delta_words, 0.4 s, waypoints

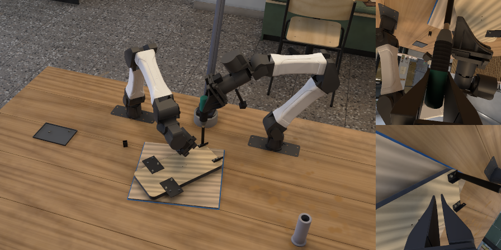R 11 1085 1175, 53 83 19, 70 -55 45, 10. L 74 941 1220, -84 54 -8, 9 0 -100, 30. Camera 1150, 1 64 77, 100 -1 0

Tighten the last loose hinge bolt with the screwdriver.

R right 0 L close 10
